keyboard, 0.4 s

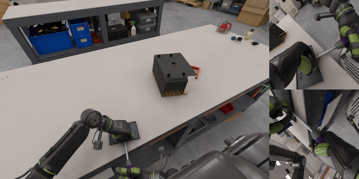R -77 572 96, -92 -39 -9, -40 90 20, 0, tips 34 64 103, 20 39 67, 5 37 67, -9 32 64, -23 34 64. L -47 606 241, 7 99 -11, -97 4 -22, 0, tips 18 -40 105, 19 -52 107, 7 -45 63, -10 -43 56, -22 -42 51. Base. Head -26 46. Camera 607, 0 72 70, 100 0 0

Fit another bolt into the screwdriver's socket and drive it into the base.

R> d1 s3
